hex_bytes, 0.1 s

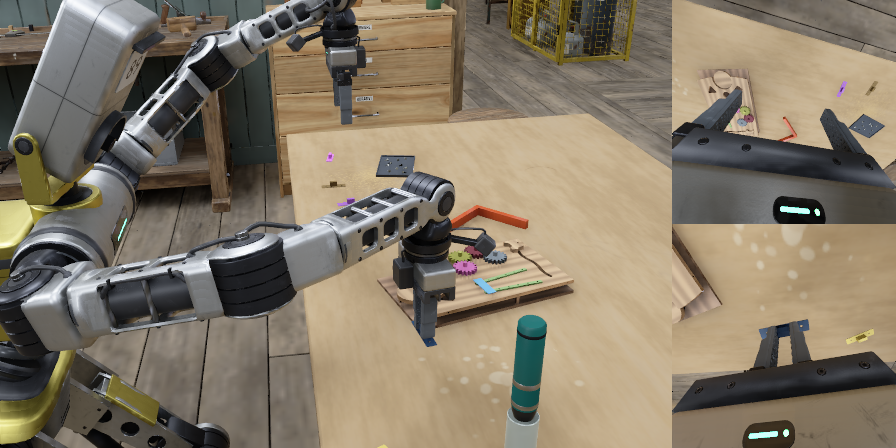R 109 595 874, 0 100 0, 24 0 -97, 17. L -2 379 1289, 1 100 0, -10 0 99, 110. Base. Camera 691, -2 43 90, 100 4 0

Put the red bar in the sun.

8177D8800800800800E3581D82A8008008007E4000800800823
